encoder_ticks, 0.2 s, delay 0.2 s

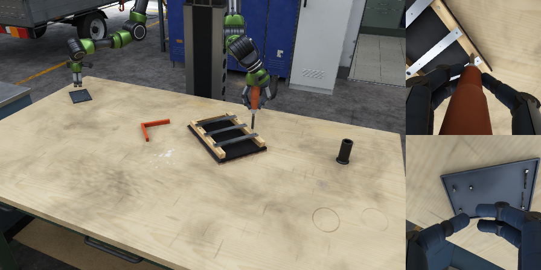R joints 22 18 74 -42 -100 -71, 511 -485 53, 7 -11 -99, 69 72 -3, 8, tips 0 -13 129, 12 11 130, -12 12 130. L joints 22 31 75 -38 -92 -111, 601 508 170, 2 0 -100, -13 99 0, 19, tips 0 16 144, 12 -20 146, -12 -20 146. Torso joints 658. Base. Camera 1759 776 764, -78 -33 -53, -39 92 0
2301,2257,2892,1570,907,1243,8,0,-13,129,12,11,130,-12,12,130,2304,2403,2897,1615,1003,787,19,0,16,144,12,-20,146,-12,-20,146,658,0,0,2048

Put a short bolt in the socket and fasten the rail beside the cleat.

2301,2257,2892,1570,907,1243,8,0,-13,129,12,12,130,-12,12,130,2304,2400,2883,1616,1017,798,5,0,-4,134,12,-3,139,-12,-3,140,658,0,0,2048
